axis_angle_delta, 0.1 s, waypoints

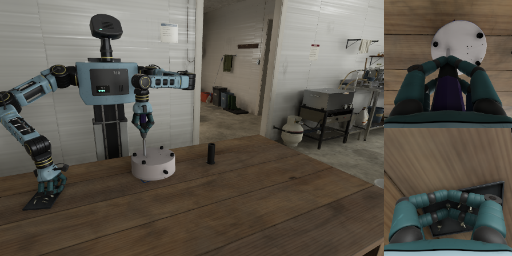R 469 -289 759, 9 17 -98, 89 -46 0, 0, tips 19 -6 107, 19 5 106, -19 6 106, -19 -6 106. L 438 93 988, 0 0 -100, -1 100 0, 0, tips 20 5 128, 19 -8 129, -19 -6 129, -19 7 129. Base. Camera 1443 -146 1320, -86 42 -30, 43 90 2

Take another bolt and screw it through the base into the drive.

right position: 0.0 0.0 1.1; rotation: 0.24 -0.96 -0.13 0.1; thumb: 0.0 0.7 -0.5; index: 0.0 -1.0 -0.7; middle: 0.0 -1.1 -0.7; ring: 0.0 1.1 -0.7
left position: 0.0 0.0 -0.2; rotation: -0.08 0.62 -0.78 0.2; thumb: -0.2 -1.1 -0.6; index: 0.0 2.1 -1.2; middle: 0.0 2.0 -1.3; ring: 0.0 -2.2 -1.3
base: 0.0 -0.1 0.0
